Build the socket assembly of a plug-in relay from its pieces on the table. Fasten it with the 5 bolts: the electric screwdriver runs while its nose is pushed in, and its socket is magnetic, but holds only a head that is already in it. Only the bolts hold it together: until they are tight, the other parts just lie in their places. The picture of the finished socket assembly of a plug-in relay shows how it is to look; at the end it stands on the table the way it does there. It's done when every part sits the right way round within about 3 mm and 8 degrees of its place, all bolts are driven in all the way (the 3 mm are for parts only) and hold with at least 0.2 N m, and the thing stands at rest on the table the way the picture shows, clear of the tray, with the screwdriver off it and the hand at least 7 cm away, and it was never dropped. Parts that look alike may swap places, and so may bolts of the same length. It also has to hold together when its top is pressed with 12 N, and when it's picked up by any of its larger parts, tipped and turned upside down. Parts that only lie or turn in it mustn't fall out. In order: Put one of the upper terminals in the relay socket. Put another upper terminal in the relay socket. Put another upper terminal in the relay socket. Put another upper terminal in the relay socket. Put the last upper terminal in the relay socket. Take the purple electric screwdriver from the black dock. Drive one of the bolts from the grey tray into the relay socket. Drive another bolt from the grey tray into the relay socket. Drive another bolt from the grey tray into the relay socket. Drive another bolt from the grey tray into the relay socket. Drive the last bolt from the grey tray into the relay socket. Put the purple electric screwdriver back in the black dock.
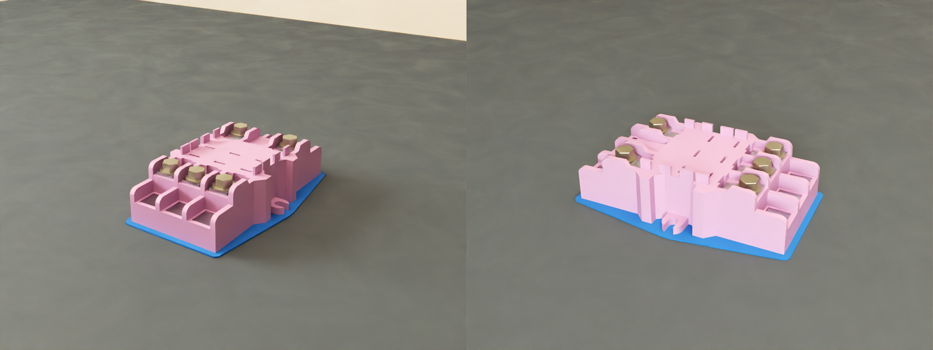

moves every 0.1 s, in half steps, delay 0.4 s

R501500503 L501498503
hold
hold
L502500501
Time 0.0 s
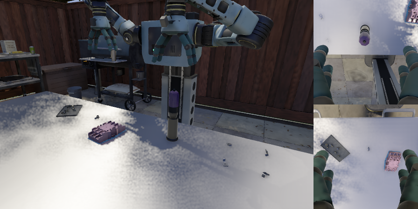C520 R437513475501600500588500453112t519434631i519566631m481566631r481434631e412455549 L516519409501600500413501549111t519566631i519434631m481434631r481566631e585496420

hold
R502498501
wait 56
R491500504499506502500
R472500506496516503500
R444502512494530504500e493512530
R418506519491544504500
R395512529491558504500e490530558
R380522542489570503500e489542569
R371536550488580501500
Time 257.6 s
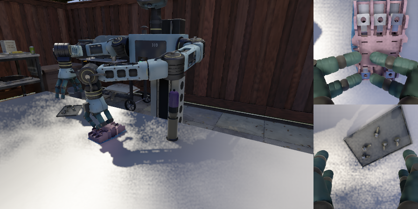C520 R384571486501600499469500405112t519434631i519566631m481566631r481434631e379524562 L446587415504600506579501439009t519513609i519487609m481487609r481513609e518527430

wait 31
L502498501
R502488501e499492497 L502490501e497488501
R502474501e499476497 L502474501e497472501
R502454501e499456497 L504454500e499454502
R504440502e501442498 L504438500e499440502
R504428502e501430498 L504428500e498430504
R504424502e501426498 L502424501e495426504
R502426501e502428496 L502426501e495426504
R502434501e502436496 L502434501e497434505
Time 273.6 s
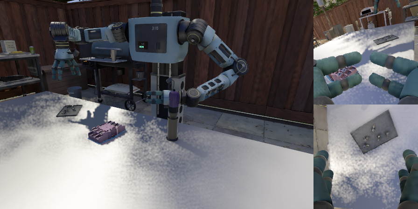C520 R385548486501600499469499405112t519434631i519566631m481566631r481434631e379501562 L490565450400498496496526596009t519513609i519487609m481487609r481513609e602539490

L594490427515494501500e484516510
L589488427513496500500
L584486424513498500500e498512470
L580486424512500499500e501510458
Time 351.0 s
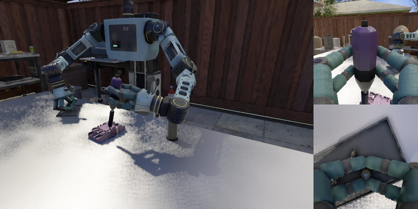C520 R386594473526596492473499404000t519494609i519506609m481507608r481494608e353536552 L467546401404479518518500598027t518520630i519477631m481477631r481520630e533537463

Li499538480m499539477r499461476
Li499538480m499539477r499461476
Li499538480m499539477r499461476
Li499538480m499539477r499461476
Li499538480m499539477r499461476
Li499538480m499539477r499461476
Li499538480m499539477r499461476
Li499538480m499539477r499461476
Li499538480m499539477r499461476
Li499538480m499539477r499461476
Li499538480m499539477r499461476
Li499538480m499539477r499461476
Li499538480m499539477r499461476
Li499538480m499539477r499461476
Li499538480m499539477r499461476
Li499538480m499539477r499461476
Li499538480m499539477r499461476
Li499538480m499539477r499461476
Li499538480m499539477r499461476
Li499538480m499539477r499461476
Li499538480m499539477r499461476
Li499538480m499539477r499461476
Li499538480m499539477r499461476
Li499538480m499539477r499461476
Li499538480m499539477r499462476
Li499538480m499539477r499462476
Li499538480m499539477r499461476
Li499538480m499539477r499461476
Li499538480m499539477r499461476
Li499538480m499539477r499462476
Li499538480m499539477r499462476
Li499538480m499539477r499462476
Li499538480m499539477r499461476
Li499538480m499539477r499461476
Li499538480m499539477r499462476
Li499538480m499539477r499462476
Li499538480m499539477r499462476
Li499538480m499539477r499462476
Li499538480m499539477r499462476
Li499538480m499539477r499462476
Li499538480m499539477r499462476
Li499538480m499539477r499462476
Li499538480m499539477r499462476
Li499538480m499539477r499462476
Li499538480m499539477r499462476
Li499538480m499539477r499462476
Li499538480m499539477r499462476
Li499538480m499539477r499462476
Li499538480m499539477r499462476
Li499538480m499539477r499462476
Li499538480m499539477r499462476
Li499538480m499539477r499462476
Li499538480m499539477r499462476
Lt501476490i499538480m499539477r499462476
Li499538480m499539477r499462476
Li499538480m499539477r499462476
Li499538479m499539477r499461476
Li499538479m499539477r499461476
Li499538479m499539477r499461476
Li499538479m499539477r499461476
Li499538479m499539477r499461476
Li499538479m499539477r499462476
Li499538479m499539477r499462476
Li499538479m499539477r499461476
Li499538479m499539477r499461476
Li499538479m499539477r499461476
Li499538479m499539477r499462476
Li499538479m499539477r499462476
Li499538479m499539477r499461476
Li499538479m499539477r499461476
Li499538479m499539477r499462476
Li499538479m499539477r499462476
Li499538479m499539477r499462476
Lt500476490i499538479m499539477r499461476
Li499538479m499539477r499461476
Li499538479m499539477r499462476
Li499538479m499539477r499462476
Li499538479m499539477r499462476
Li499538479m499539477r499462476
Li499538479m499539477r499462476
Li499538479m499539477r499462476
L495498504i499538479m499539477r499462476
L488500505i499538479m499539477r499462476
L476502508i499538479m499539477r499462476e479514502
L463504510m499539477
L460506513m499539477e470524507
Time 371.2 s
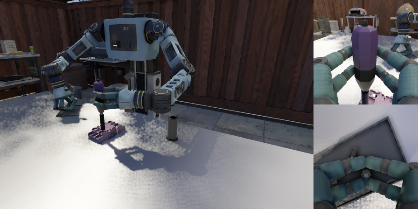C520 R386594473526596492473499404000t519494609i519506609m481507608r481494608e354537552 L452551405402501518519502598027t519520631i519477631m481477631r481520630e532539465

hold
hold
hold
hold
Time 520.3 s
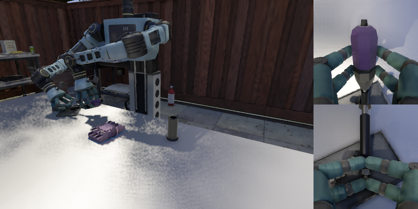C520 R386592473564574481473499404000t519493608i519506608m481507608r481493608e354540560 L420580462526596494470502405027t519520630i519477631m481477631r481520630e478510452

L493498505
L494498504
L491500504
L488500505
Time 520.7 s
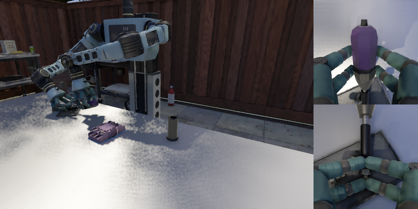C520 R386592473564574481473499404000t519493608i519506608m481507608r481493607e354540560 L416581463526596493469502405027t519520630i519477631m481477631r481520630e475509454

Rr500502499 L487500507
L488500505
L488502505
hold
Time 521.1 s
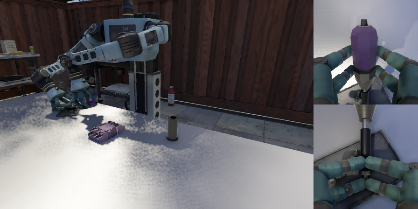C520 R386592473564574481473499404000t519493608i519506608m481507608r481493607e354540560 L415581464526596493470502405026t519520630i519477631m481477631r481520630e473510455

L493500505
hold
L499498502
L504498500
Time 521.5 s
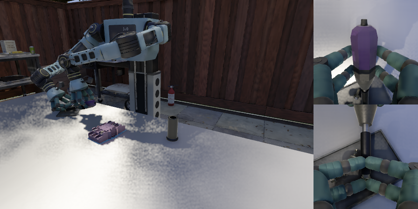C520 R385592473564574481473498404000t519493608i519506608m481507607r481493607e354540560 L413581464527596493470502405027t519520630i519477631m481477631r481520630e472510456

L509496500
hold
hold
L504496500
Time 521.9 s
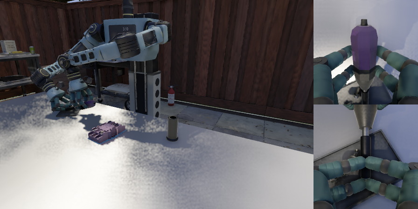C520 R385592473564574481473498404000t519493608i519506608m481507607r481493607e354540560 L412582465526596493470502405027t519520630i519477631m481477631r481520630e471510456

hold
hold
hold
hold
hold
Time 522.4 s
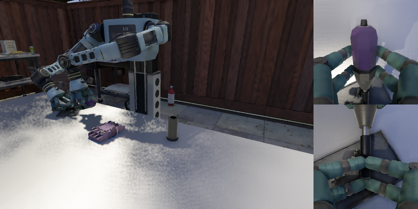C520 R386592473564574481473498404000t519493608i519506608m481506607r481493607e354540560 L413582465526596493470502405027t519520630i519477631m481477631r481520630e472510456

hold
hold
hold
hold
hold
hold
hold
hold
hold
hold
hold
hold
hold
hold
hold
hold
hold
hold
hold
hold
hold
hold
hold
Li500540478
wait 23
Rt500499500i500500499m500499500r500501500
Rt500496500i500504500m500504501r500496501
Rt500493501i500508501m500508502r500493502
Rt500493501i500508501m500508502r500492502
Rm500508502r500493502
Rm500507502r500494502
Rr500494502
Rm500505502
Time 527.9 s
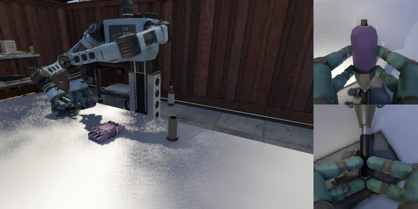C520 R386592473564574481473499404007t519488609i519511608m481510607r481490607e354540560 L413582464526596493470502405027t519520630i519477631m481477631r481520630e472510455

R502500501r500496503
R499498502m500503503
R495488504500498500500 L508492497
R492480507500494500500t500504500i500497500m500499502r500501502 L515482497500498500500
R493472510502474505500m500495500r500505500 L531472500499488497500
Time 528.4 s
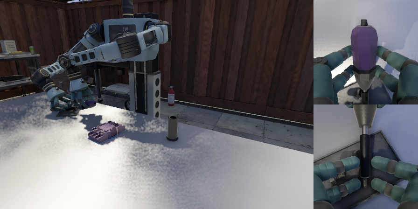C520 R386592473564574481473498404014t519485609i519515609m481516608r481484608e354540560 L413582464526596493469502405027t519520630i519477631m481477631r481520630e472510455

R496470516503450513500t500501500i500499500m500496499r500504499 L546464510498476495500
R505476521502428517500t500502499i500497499m500495497r500504497 L558462528498460490500
R510486523501414521500t500501500i500499500m500497499r500503499 L562462541499444484500
R512494524498408521500t500501500 L560464553501432480500
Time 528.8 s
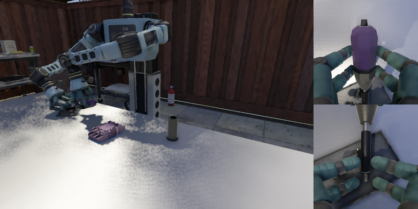C520 R385590474564574481474499404013t519486609i519515609m481518611r481482610e353539560 L414581464526596493470502405027t519520630i519477631m481477631r481520630e473510455

R510496523493404521500 L553464559502424479500e517502493
R509498522491404522500 L542466558505422478500e514488491
R509498522487404520500 L533464553507420477500e514482491
R509500522485404520500 L522466545511420479500
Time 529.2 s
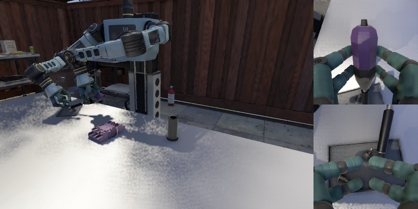C520 R385587477559580508516498401007t519489609i519512609m481512609r481488609e353536551 L424574469533594500495502400027t519520630i519477631m481477631r481520630e478508452

R507498522485404517500 L513466540512420481500
R505500521482404513500 L506470528515420483500
R502502521481404511500 L502470517517420484500
R499506520480410508500 L498470504519420485500e550510485
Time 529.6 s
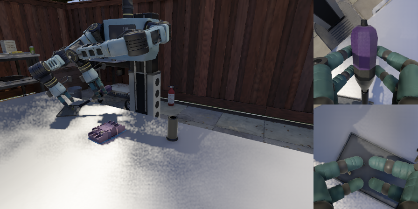C520 R386587481537588531567498426007t519489609i519512609m481512609r481489609e355533542 L431568479540589519540502408027t519520630i519477631m481477631r481520630e481507450

R499510520480416503500e483486511 L496470491523420487500
R497516519486438502500 L495470475524420488500
R500520518491460500500 L493468461527422491500
R501520512496482500500 L495470444530424495500
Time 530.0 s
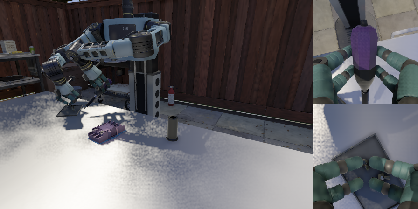C520 R386587485510594534597499475007t519489609i519512609m481512609r481489609e355531539 L432563484534583545578502437027t519520630i519477631m481477631r481520630e487509448

L500470430530424498500
R501504503500498500500 L509470417533424501500i500540477
L517466405534426504500
L524466396534428508500
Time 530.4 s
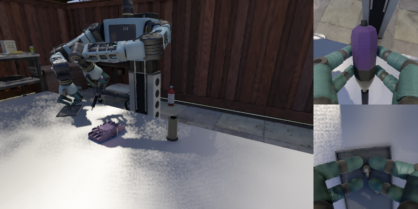C520 R386589487498596527600499509007t519489609i519512609m481512609r481489609e353529542 L431559481515574565597502475027t519520630i519477631m481477631r481520630e498510446

L532468390534428513500
R501498503 L537472389534430517500
L543474390532434521500
L551476389532438525500
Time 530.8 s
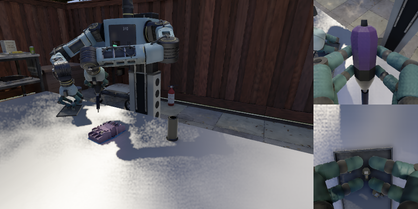C520 R386591488497596527599499513007t519489609i519512609m481512609r481489609e352530542 L431552466478558578597502526026t519520630i519477631m481477631r481520630e513513446

L557478390528440528500e563524535
L566482390526440532500e558536541
L571488393525440535500e552546547
L580492397521440538500e548552552
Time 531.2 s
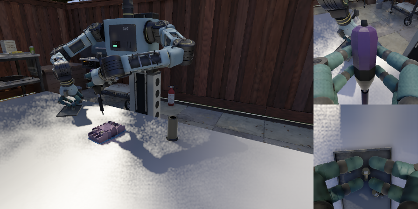C520 R386591488497596527599499513007t519489609i519512609m481512609r481489609e352530542 L436547446441538571577502563026t519520630i519477631m481477631r481520630e529515449

L585494404519440541500e543554556
L583498421516442540500e537552559
L576506440512446538500e527556561
L556514461507458530500
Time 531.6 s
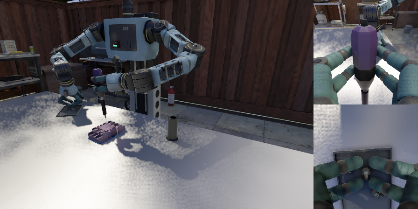C520 R386591488497596527599499513007t519489609i519512609m481512609r481489609e352529542 L447543426414513549550502587026t519520630i519477631m481477631r481520630e540520456

L539522477503472520500
L518518491501486512500
L505510498
hold
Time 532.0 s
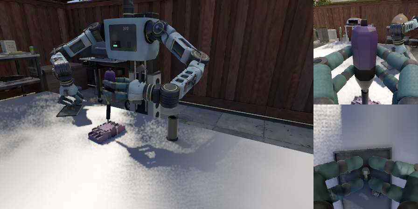C520 R386591488497596527599499513007t519489609i519512609m481512609r481489609e352529542 L461543411402489517517502599026t519520630i519477631m481477631r481520630e547528466

hold
L497496505
hold
hold
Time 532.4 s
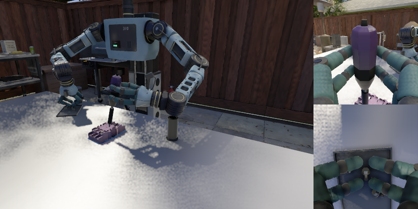C520 R386591488497596527599499513007t519489609i519512609m481512609r481489609e352529542 L465546408402482508508502600026t519520630i519477631m481477631r481520630e548533471

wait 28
R500504504500498500500
R499510506500496500500
R499514506500494500500
R499514506
hold
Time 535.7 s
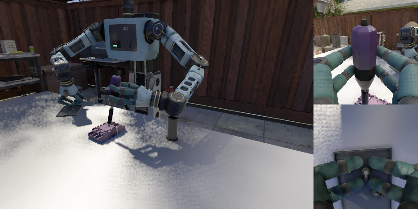C520 R386591488497596527599499513007t519489609i519512609m481512609r481489609e352529542 L465546409402482508508502600026t519520630i519477631m481477631r481520630e547534471

hold
R498500504
hold
hold
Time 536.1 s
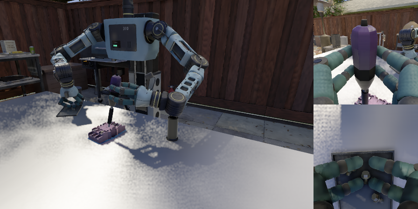C520 R386593489496596527599499515007t519489609i519512609m481512609r481489609e353530543 L465546409402482508508502600026t519520630i519477631m481477631r481520630e547534471

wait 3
R500500500
hold
Rt500502500i500498500m500498500r500502500
Rt500505500i500495500m500495500r500505500 Lr500464480
Rt500505500m500495500
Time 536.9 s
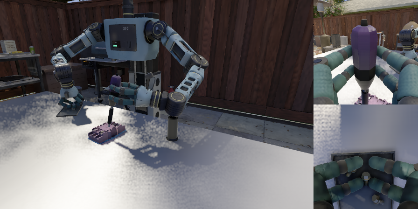C520 R386594489497596527599499515007t519489609i519512609m481512609r481489609e353530543 L465546409402482508508502600026t519520630i519477631m481477631r481520630e547534471

Rt500505500i500495500m500495500r500505500
Rt500500499i500500499m500499499r500501499
Rt500501498i500498497m500497497r500503497
R500502504i500497497
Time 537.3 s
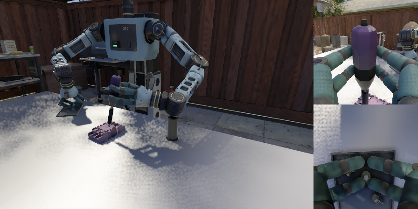C520 R386594488497596527599499515001t519492609i519509609m481509609r481491609e353530543 L465546409402482508508502600026t519520630i519477631m481477631r481520630e547534471

Rt500502499i500496498m500496498r500504498
Rt500502499
R499500502500498500500m500497499
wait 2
Rr500503498e507516504
hold
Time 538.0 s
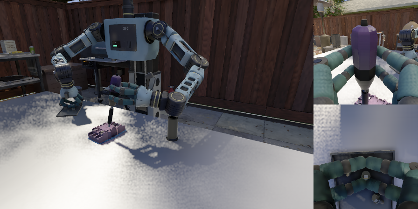C520 R386594489497596527599499515000t519494608i519506608m481507608r481494608e353530543 L465546409402482508508502600026t519520630i519477631m481477631r481520630e547534471

R500502504m500497498
hold
hold
hold
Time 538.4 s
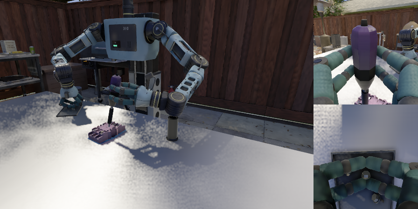C520 R386594488496596527599499516000t519494608i519506608m481507608r481494608e353531543 L465546409402482508508502600026t519520630i519477631m481477631r481520630e547534471

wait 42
Lr501464480
Lr501464480
Lr501464480
Lr501464480
Lr501464480
Lr501464480
Lr501464480
Li501540477r501464480
Li501540477r501464480
Li501540477r501464480
Li501540477r501464480
Li501540477r501464480
Li501540477r501464480
Li501540477r501464480
Li501540477r501464480
Li501540477r501464480
Li501540477r501464480
Li501540477r501464480
Li501540477r501464480
Li501540477r501464480
Li501540477r501464480
Li501540477r501464480
Li501540477r501464480
Li501540477r501464480
Li501540477r501464480
Li501540477r501464480
Li501540477r501464480
Li501540477r501464480
Li501540477r501464480
Li501540477m501539479r501464480
Li501540477m501539479r501464480
Li501540477r501464480
Li501540477r501464480
Li501540477r501464480
Li501540477r501464480
Li501540477r501464480
Li501540477r501464480
Li501540477r501464480
Li501540477r501464480
Li501540477r501464480
Li501540477r501464480
Li501540477r501464480
Li501540477r501464480
Li501540477r501464480
Li501540477r501464480
Li501540477r501464480
Li501540477r501464480
Li501540477r501464480
Li501540477r501464480
Li501540477r501464480
Li501540477r501464480
Li501540477r501464480
Li501540477r501464480
Li501540477r501464480
L491498504i501540477r501464480e492510503
L483500507i501540477m501539479r501464480
L466502509i501540477r501464480e478524504
L454502510i501540477m501539479r501464480e470530505
L447504511i501540477m501539479r501464480e463534506
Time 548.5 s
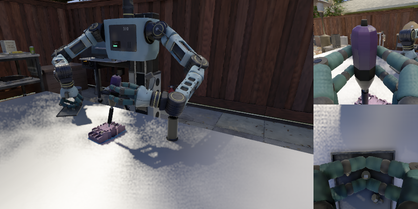C520 R386594488496596527599499516000t519494608i519506608m481507608r481494608e354532543 L465546409402482508508502600026t519520630i519477631m481477631r481520630e548534471

L444504512i501540477m501539479r501464480e461534505
L448506509i501540477m501539479r501464480
L456506507i501540477m501539479r501464480e465524502
L473510504i501540477m501539479r501464480
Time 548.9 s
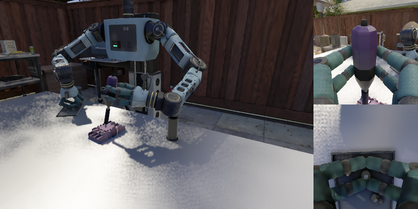C520 R386594488496596527599499516000t519494608i519506608m481507608r481494608e354532543 L461547409402482508508502600026t519520630i519477631m481477631r481520630e545537471

L488512505i501540477m501539479r501464480e478518504
L498512504i501540477m501539479r501464480
L501508503i501540477m501539479r501464480e486512506
L502504501i501540477m501539479r501464480
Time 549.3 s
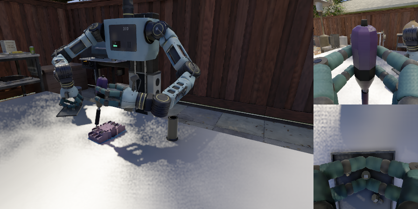C520 R386594488496596527599499516000t519494608i519506608m481507608r481494608e354532543 L451548410402482508508502600026t519520630i519477631m481477631r481520630e539542472

Li501540477m501539479r501464480e488510505
L503500504i501540477m501539479r501464480
Li501540477m501539479r501464480e490510506
L504500502i501540477m501539479r501464480
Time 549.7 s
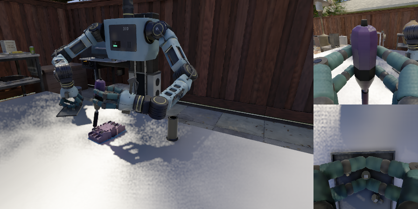C520 R386594489496596527599499516000t519494608i519506608m481507608r481494608e354532543 L450551411402482508508502600026t519520630i519477631m481477631r481520630e536545473

Li501540477m501539479r501464480
L494494504499500493500i501540477m501539479r501464480
L483490507498498486500i501540477m501539479r501464480
L473488509498498479500i501540477m501539479r501464480
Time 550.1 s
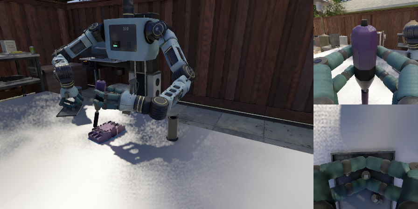C520 R386594489496596527599499516000t519494608i519506608m481507608r481494608e354532543 L450551411402482508508502600026t519520630i519477631m481477631r481520630e534546474

L468490510497500476500i501540477m501539479r501464480
L469490509497500476500i501540477m501539479r501464480
L473492509498500477500i501540477m501539479r501464480
L483496507498500483500i501540477m501539479r501464480
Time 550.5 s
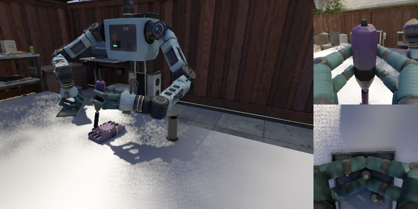C520 R386594489496596527599499516000t519494608i519506608m481507608r481494608e354532543 L450551410402484508508502600026t519520630i519477631m481477631r481520630e535546474

L490498506498500490500i501540477m501539479r501464480
Li501540477m501539479r501464480
L496500503i501540477m501539479r501464480
L499500502i501540477m501539479r501464480
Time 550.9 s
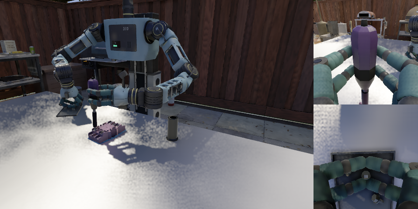C520 R386594489496596527599499516000t519494608i519506608m481507608r481494608e354532543 L444550412400500508508502600026t519520630i519477631m481477631r481520630e538543472

Li501540477m501539479r501464480
Li501540477m501539479r501464480
Li501540477m501539479r501464480
Li501540477m501539479r501464480
